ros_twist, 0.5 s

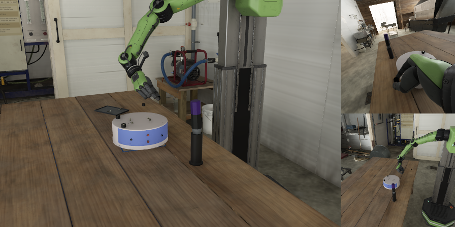R 196 -556 145, 27 63 -73, 91 -41 -2, 5, tips 15 33 124, 16 61 125, 6 45 66, -10 42 59. Base. Camera 1504 -912 508, -91 29 -31, 30 95 -1

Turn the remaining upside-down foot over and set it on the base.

twist: {linear: {x: 0.003, y: -0.004, z: 0.010}, angular: {x: 0.02, y: -0.03, z: 0.02}}
gripper: {position: 0.000}
thumb: {thumb_x: 0.000, thumb_y: 0.000, thumb_z: 0.000}
index: {index_x: 0.000, index_y: 0.000, index_z: 0.000}
middle: {middle_x: 0.000, middle_y: 0.000, middle_z: 0.000}
ring: {ring_x: 0.000, ring_y: 0.000, ring_z: 0.000}
cmd_vel: {linear: {x: 0.001, y: 0.000}, angular: {z: 0.000}}
